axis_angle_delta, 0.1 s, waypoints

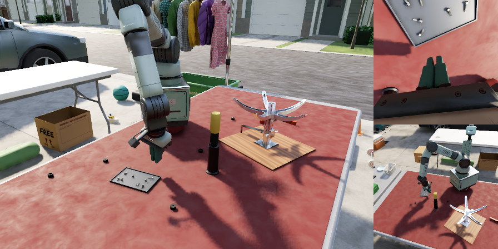R -78 -410 64, 2 29 -96, -72 67 19, 6. Camera -134 -1239 548, 18 90 -40, 98 -19 1

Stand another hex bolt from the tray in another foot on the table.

position: 1.8 0.9 0.8; rotation: 0.38 0.24 -0.89 14.0; gripper: 0.0
